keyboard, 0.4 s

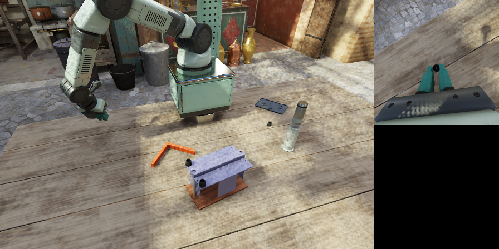R -388 528 771, 5 87 50, 100 0 -9, 16. Camera 618, -2 60 80, 100 3 0

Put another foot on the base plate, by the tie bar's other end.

> d33 r20 s83 e9 x2
